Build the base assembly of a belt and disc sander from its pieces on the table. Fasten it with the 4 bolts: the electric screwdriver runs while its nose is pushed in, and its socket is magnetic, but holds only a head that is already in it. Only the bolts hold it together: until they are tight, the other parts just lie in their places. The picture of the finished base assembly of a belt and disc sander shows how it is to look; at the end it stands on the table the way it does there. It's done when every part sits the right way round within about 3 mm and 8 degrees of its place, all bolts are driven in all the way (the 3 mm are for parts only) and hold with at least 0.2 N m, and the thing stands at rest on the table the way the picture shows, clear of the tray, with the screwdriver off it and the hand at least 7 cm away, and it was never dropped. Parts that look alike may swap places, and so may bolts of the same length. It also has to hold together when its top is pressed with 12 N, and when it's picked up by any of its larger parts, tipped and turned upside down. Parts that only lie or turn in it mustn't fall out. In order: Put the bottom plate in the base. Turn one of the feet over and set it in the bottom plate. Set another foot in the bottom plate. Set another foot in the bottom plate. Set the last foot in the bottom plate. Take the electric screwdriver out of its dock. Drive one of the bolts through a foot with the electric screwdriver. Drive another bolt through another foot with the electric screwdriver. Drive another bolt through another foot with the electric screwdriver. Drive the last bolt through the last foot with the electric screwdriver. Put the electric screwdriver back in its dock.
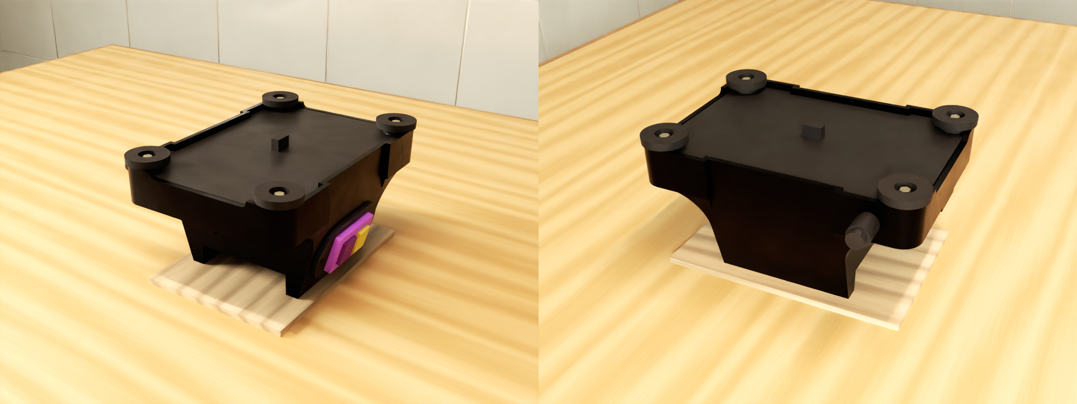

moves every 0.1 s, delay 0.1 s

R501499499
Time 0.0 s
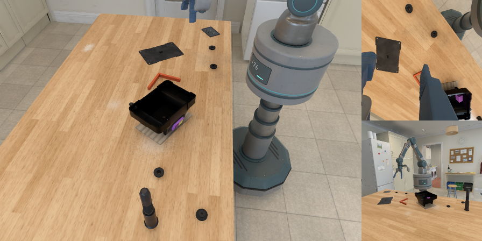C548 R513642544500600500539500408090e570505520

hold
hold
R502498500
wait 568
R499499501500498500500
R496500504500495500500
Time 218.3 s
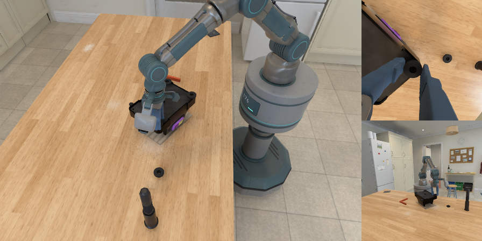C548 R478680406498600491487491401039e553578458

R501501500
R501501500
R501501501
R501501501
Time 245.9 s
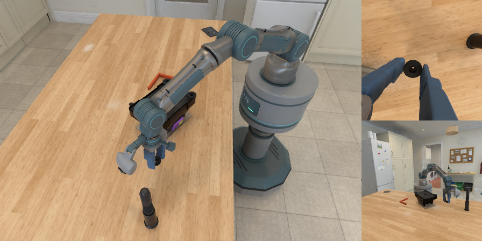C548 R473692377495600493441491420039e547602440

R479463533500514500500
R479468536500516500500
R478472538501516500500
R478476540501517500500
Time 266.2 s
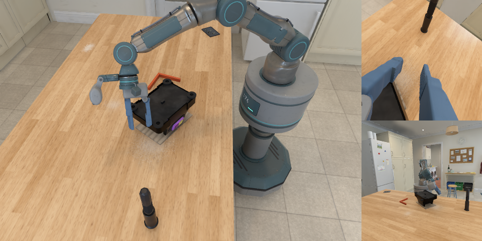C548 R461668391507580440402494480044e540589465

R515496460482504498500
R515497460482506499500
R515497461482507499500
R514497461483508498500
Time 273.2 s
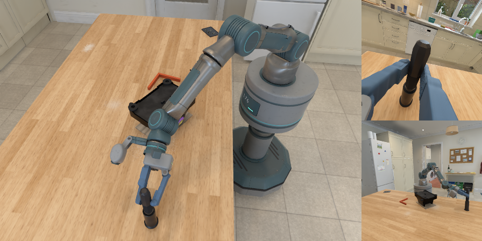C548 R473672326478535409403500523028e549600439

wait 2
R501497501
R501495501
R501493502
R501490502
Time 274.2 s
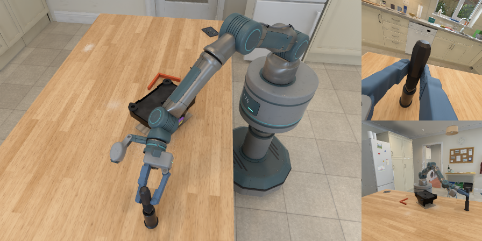C548 R473670326478535409403500523028e550599439

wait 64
R501496501
R501492501
R501486502
R501474502
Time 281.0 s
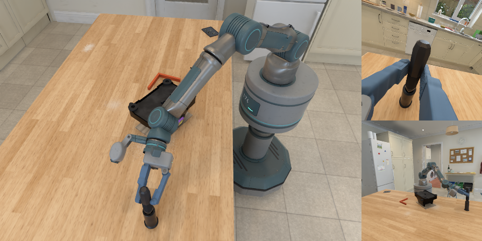C548 R473669326478535409403500523028e550598440

R501462502
R501451502
R501448503500500501500
R500459516503499506500
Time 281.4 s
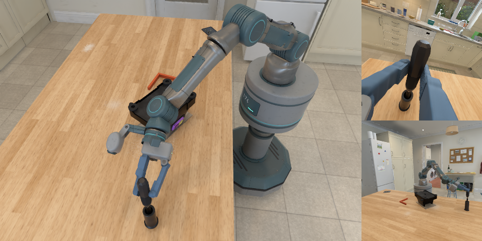C548 R473652327478535409403499523028e554589443

R499476532506498512500
R499489541507497515500
R500497543509497516500
R500502543510496516500
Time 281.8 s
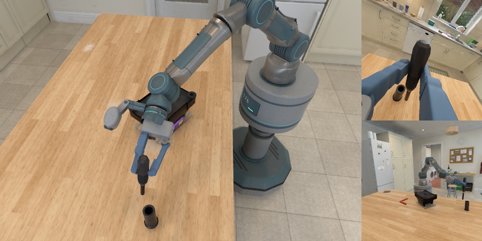C548 R472643340474538411404480519028e558577452

R500503544510496515500
R501504545510496515500
R502504546510495515500
R502505546511495515500
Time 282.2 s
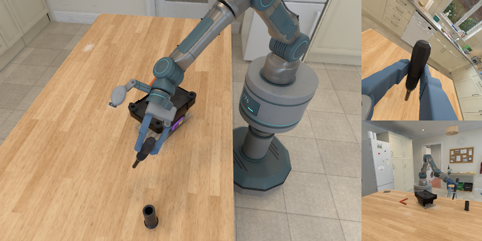C548 R472645358469544416411455509028e562569461

R502506546511495514500
R502507546512495514500
R503507547512494514500
R503507548512494513500
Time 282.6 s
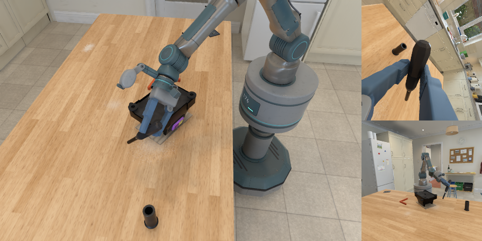C548 R473648378465551422423436493028e565562470

R503507548512494513500
R504508548513493513500
R505508548513493512500
R505507549513493512500
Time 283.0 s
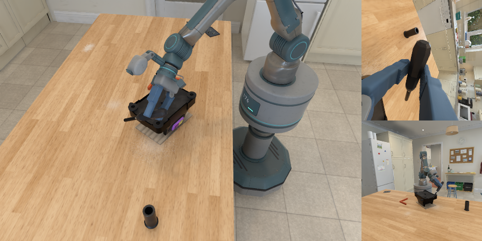C548 R474652399461557428439425474028e569557478

R506508549513492512500
R506508549514492511500
R506508550514492510500
R507508550514491510500
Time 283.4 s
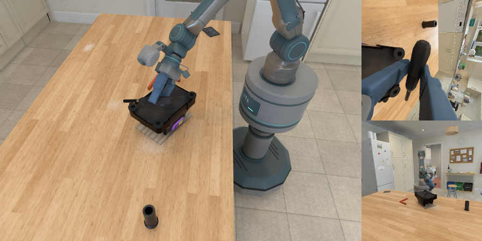C548 R476655419458563435456423453028e574554485

R508509551514491510500
R509509551514491509500
R510509551515490508500
R510508551515490508500
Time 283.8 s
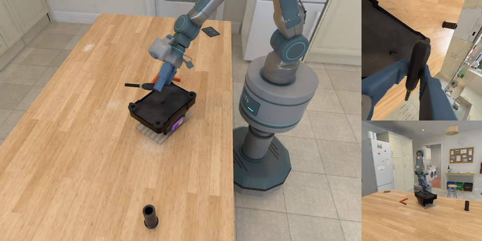C548 R479659441457570442475430433028e577551492

R510508552514490508500
R511509553514489507500
R511509553515489506500
R512509552515489506500
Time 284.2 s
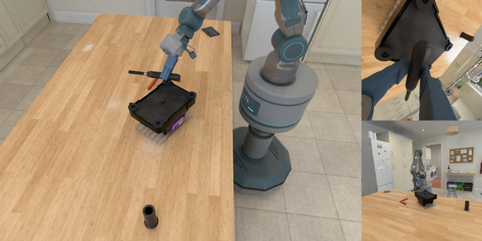C548 R483663464457576450495443418028e581549499

R513508552515488506500
R514508553514488505500
R514508553514488504500
R514509553514487503500
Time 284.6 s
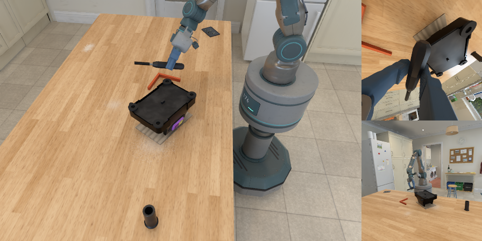C548 R488667487459581459515462409028e583549505

R515509553514487503500
R516509553514487503500
R518509553514486502500
R518509553513486501500
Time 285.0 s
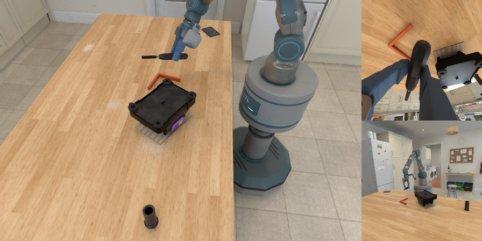C548 R494671510462587468535481408028e584549511

R518509553513486501500
R518508552512486500500
R519508552512485500500
R519509552512485499500
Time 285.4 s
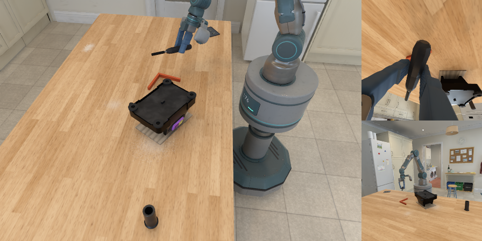C548 R501675533467591475555497416028e583550519

R520509551511485499500
R521508551510485498500
R522508551510484498500
R522508551510484497500
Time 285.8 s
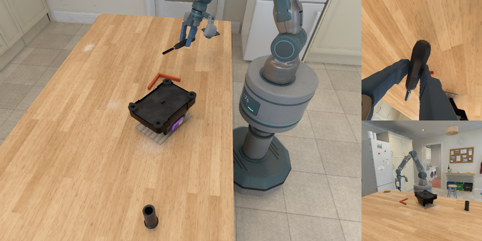C548 R509679555473595483573508432028e582553527

R522508551509484497500
R522508551508484496500
R523509550507483496500
R524509549507483496500
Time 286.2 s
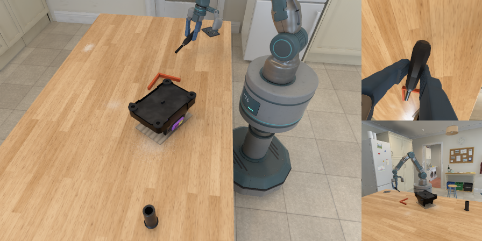C548 R518683577482598488588511453028e581557537

R524508549506483496500
R525508549506483495500
R525509549505483494500
R524508545504484495500
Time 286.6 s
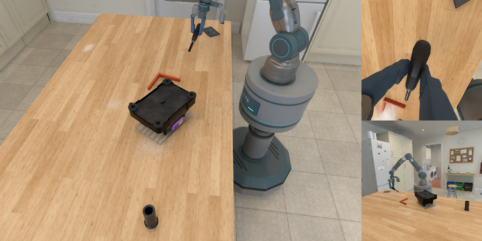C548 R528688599491599493597507478028e580563548

R522507540503485495500
R517505531502488496500
R512503521501492497500
R507501510
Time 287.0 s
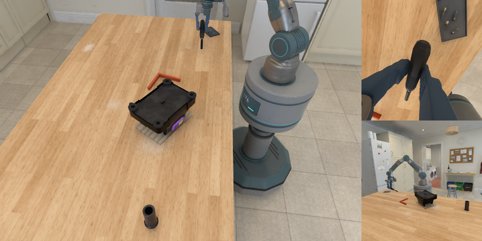C548 R536691615499600495600501498028e580568556

R503499503500499500500
hold
hold
hold
hold
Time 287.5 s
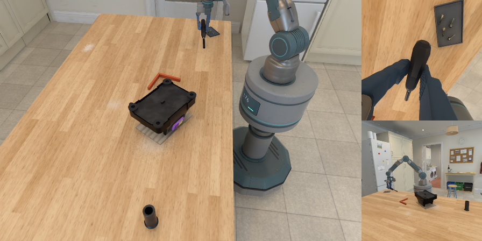C548 R537691616500600495600500500028e580569556

B500499500
B497494500
B491485500
B485474500
B480464500
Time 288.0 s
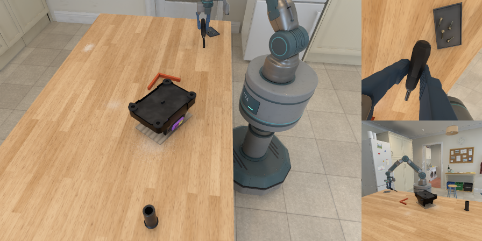C548 R537691621500600496600500501028e581569564

B475457500
B471451500
B469446499
B468443499
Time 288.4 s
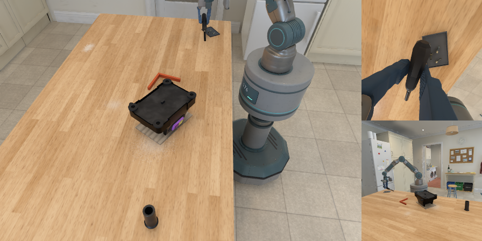C548 R540691644500600495600500500028e584569588

B468443500
B469445500
B471449500
B474455500
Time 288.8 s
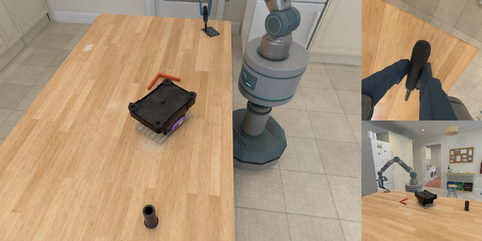C548 R543691672500600495600500500028e587569614

B478462500
B483470499
R501498499 B489480499
B495491500
